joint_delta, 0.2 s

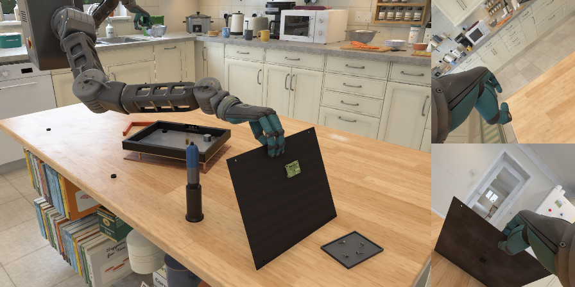R joints -19 56 49 63 -4 -36 53, 271 -1006 200, 9 -61 -79, 20 -76 61, 0, tips 16 44 122, 21 55 125, 4 55 125, -13 54 124. L joints 50 58 -21 120 55 -105 44, 509 331 360, 0 0 -100, -99 -17 0, 16, tips 17 -25 107, 17 -68 107, 6 -43 74, -10 -41 66. Torso joints 321. Base. Camera -241 -1556 521, 50 78 -38, 84 -54 -1

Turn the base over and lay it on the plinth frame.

R559484454537406388569500t500516493i499486494m500497498r501498499 L500499499499499501500501t500500500i500500500m500500499r500500500 B500500500
